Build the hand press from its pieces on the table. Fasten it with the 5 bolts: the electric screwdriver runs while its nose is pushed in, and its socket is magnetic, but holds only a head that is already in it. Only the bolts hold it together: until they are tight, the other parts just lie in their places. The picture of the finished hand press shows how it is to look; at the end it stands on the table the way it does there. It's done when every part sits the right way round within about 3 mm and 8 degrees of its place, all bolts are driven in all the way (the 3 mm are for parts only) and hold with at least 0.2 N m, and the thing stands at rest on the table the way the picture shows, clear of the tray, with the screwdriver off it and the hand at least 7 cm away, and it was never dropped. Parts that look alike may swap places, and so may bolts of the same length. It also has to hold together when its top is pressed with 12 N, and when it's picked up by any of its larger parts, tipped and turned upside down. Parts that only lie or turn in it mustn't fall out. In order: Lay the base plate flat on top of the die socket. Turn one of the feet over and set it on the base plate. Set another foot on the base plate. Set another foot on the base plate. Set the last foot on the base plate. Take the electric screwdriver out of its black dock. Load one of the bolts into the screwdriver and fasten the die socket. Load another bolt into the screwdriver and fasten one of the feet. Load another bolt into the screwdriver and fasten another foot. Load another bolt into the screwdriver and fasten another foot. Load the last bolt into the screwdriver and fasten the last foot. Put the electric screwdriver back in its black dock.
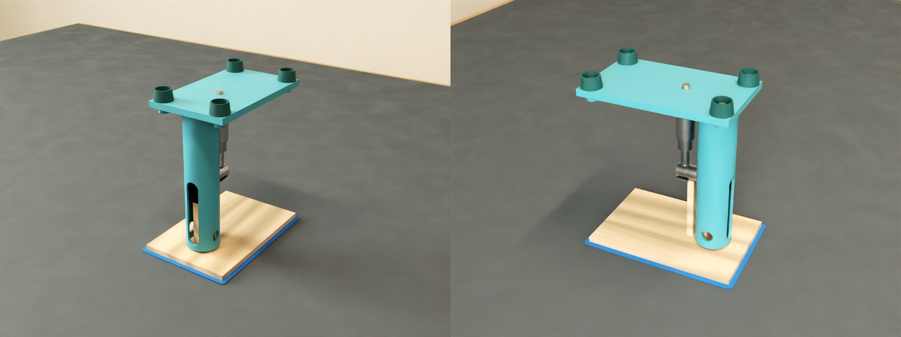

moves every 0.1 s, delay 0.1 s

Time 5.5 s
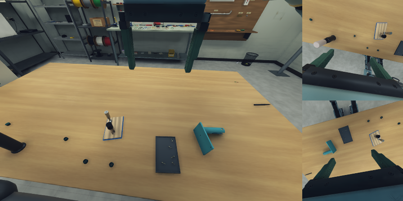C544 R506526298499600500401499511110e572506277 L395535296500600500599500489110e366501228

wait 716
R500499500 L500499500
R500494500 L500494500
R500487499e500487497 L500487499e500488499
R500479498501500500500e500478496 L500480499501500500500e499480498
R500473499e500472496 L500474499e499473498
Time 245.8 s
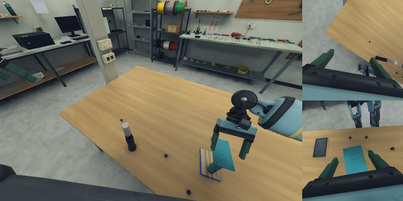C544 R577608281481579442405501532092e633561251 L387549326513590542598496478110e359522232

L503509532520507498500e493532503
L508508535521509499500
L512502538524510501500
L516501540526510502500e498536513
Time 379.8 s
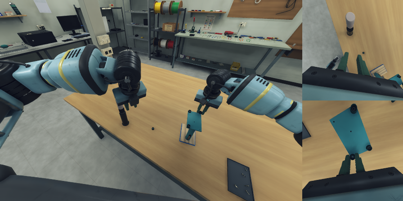C544 R572612337499600500415499553015e615560272 L479585323487596523588500548026e410538300

R500506499
R500504500
hold
R500501500
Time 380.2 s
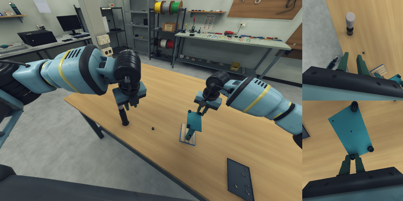C544 R572614337499600500415499553015e615561272 L479585323487596523588500548026e410538300

hold
R500501500
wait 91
R500501500500500500515
R500501500500500500511
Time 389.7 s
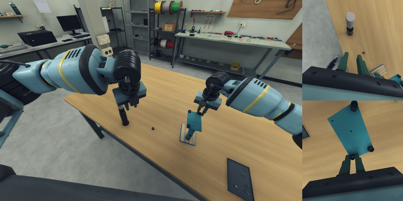C544 R572614337499600500415499553015e614561272 L479585323487596523588500548026e410538300

hold
R500500500
R500499500
R500497500
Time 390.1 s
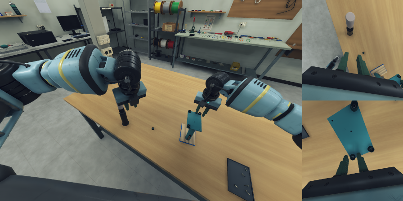C544 R572615337499600500415499553026e615561272 L479585323487596523588500548026e410538300

R500493500
R500485500
R500478500
R500472500
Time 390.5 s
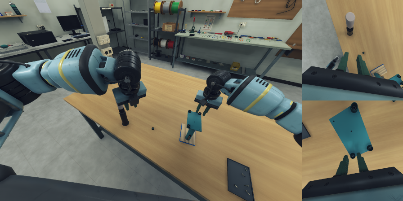C544 R572610337499600500415499553026e615558272 L479585323487596523588500548026e410538300

R500471500
R500476500
R500484500
R500492500
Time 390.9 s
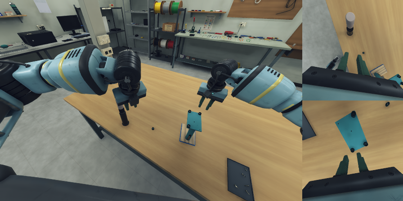C544 R572599337499600500415499553026e615554273 L479585323487596523588500548026e410538300

hold
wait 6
B500499500
B499496500
R500500500 B498491500
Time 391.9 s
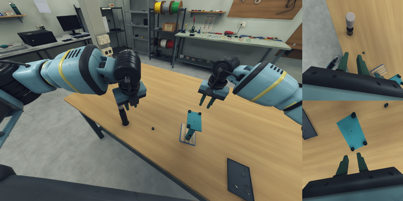C544 R572598337499600500415499553026e615554272 L479585323487596523588500548026e411538300

B497486500
B495481500
B494477500
B494473500
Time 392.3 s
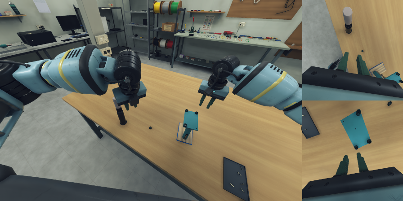C544 R572598337499600500415499553026e616554272 L479585323487596523588500548026e412538299

B493470500
L501500500 B492468500
B492466500
B491464500
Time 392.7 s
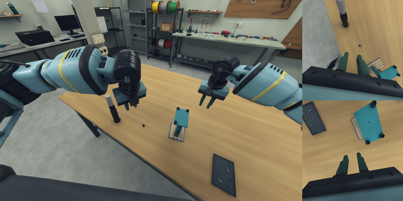C544 R572598337499600500415499553026e617554272 L479585323487596523588500548026e412538299

B491463500
B491463500
B491463500
B492465500
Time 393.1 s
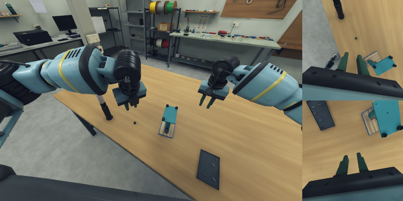C544 R572598337499600500415499553026e617554272 L479585323487596523588500548026e412538299

B492467500
B492469500
B493471500
B494474500
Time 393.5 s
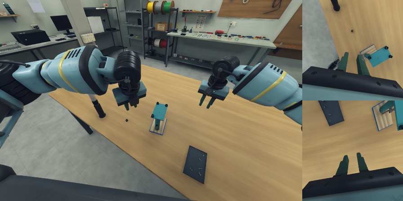C544 R572598337499600500415499553026e616554272 L479585323487596523588500548026e412538300

B495479500
B496483500
B497488500
B498492500
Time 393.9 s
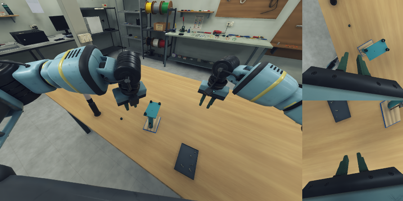C544 R572598337499600500415499553026e615554273 L479585323487596523588500548026e410538300

hold
hold
hold
hold
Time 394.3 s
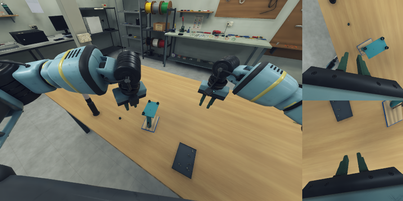C544 R572598337499600500415499553026e615554273 L479585323487596523588500548026e410538300

hold
hold
hold
hold
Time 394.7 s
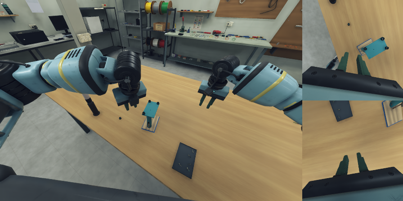C544 R572598337499600500415499553026e615554273 L479585323487596523588500548026e410538300

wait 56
L498503502500499500500
L495507505499497499500
L491512508499494498500
L488518511498492498500
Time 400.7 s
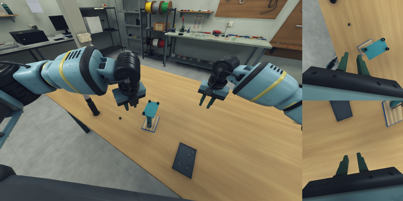C544 R572598337499600500415499553026e615554273 L478587325488597522586499551026e408539300

L484525515498489497500
L481530518497487496500
L477535522497485496500
L475537524497484496500
